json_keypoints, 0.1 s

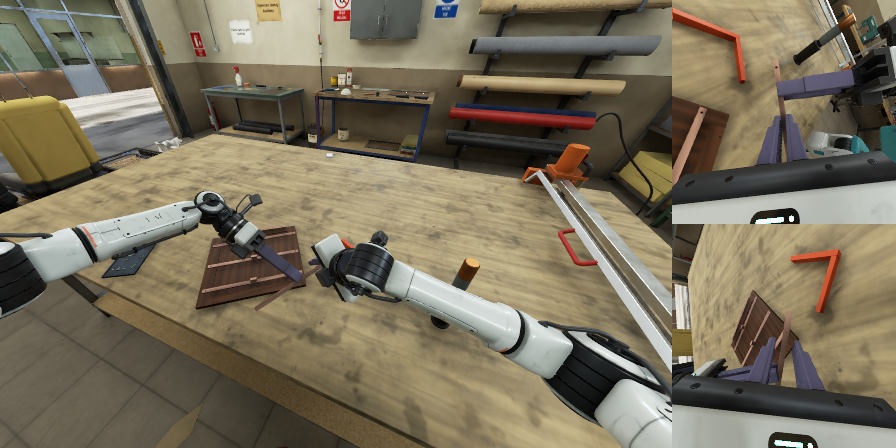R 517 137 892, 51 48 -71, -41 -59 -70, 30. L 484 186 890, -12 -78 -61, -50 -48 71, 8. Base. Camera 154 17 1340, 77 15 -62, 20 -98 0
{"right": {"points": [455.9, 78.5, 977.2, 527.3, 151.5, 909.3, 506.5, 121.9, 874.3]}, "left": {"points": [498.0, 279.7, 963.7, 476.9, 179.0, 900.2, 491.1, 192.7, 880.1]}, "base": [0.0, 0.0, 0.000]}

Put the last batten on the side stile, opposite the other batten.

{"right": {"points": [447.6, 68.7, 992.2, 519.0, 141.7, 924.3, 498.3, 112.0, 889.3]}, "left": {"points": [498.0, 279.7, 963.7, 479.0, 181.0, 897.3, 489.1, 190.7, 883.0]}, "base": [0.1, 0.0, 0.000]}
